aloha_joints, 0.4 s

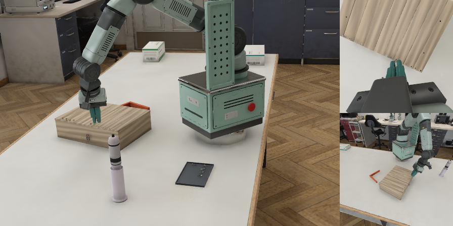R joints -75 51 2 96 -28 43 125, 182 436 122, 28 -16 -95, -44 -90 3, 6. Camera -1368 1002 772, 81 -46 -37, -51 -86 -5
[-1.317, 0.885, 0.027, 1.672, -0.496, 0.748, 2.187, 0.07]

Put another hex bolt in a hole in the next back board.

[-1.329, 0.915, 0.014, 1.673, -0.505, 0.710, 2.208, 0.00]
